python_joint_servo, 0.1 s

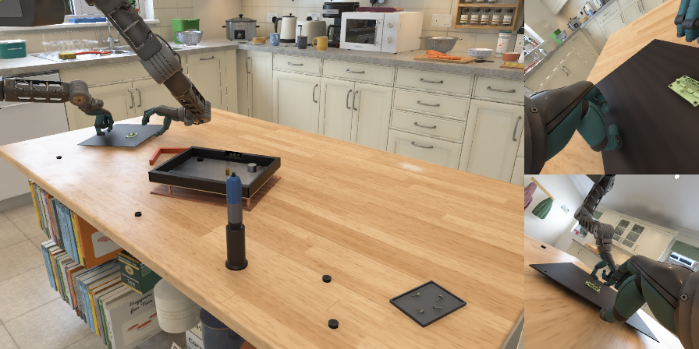R joints 4 36 -23 57 125 -85 -124, 359 -256 46, 3 68 -73, 4 73 68, 50, tips 15 14 124, 21 79 126, 4 79 125, -12 80 122. L joints 1 5 -56 85 -30 -60 64, 371 -52 8, 3 -1 -100, -100 6 -3, 15, tips 17 -25 107, 17 -68 107, 6 -43 74, -10 -41 66. Torso joints 491. Base. Camera -1201 -936 521, 91 14 -38, 15 -99 -1
right.servo_j([0.078, 0.622, -0.403, 0.997, 2.181, -1.479, -2.171])
right.gripper.move(0.050)
right.move_thumb(0.015, 0.014, 0.124)
right.move_index(0.021, 0.079, 0.126)
right.move_middle(0.004, 0.079, 0.125)
right.move_ring(-0.012, 0.080, 0.122)
left.servo_j([0.022, 0.087, -0.973, 1.489, -0.532, -1.054, 1.110])
left.gripper.move(0.015)
left.move_thumb(0.017, -0.025, 0.107)
left.move_index(0.017, -0.068, 0.107)
left.move_middle(0.006, -0.043, 0.074)
left.move_ring(-0.010, -0.041, 0.066)
torso.move(0.491)
base.move(0.000, 0.000, 0.000)

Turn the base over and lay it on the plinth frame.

right.servo_j([0.087, 0.613, -0.406, 0.973, 2.175, -1.484, -2.182])
right.move_index(0.021, 0.079, 0.125)
left.servo_j([0.023, 0.085, -0.974, 1.484, -0.534, -1.051, 1.112])
left.gripper.move(0.016)
left.move_thumb(0.017, -0.025, 0.106)
